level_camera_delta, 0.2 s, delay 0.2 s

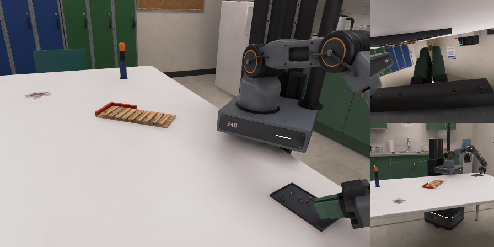R 330 427 503, -80 50 33, -38 0 -92, 6. Base. Camera 469, 1 41 91, 100 -3 0

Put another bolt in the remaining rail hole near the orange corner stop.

R476491523498507495494 B500500500
